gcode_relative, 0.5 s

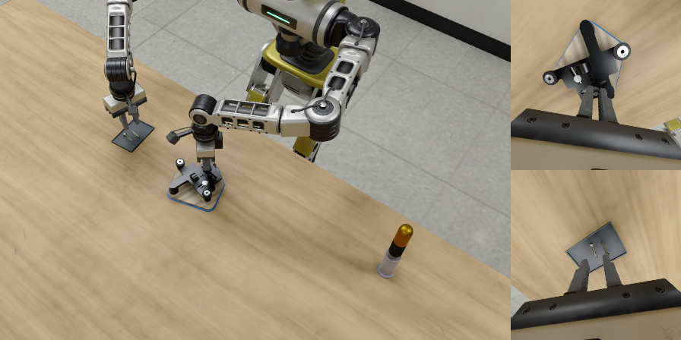R 486 -254 57, 0 0 -100, 97 -23 0, 26. L 479 37 83, 3 0 -100, -74 -67 -3, 11. Base. Camera 1108 647 1228, -49 -34 -80, -60 80 2

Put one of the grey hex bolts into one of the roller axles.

T1 G91 G1 X0.1 Y0.0 Z-0.6
T2 G91 G1 X0.0 Y0.0 Z-2.0 A0.0 B0.0 C0.0 S25.8
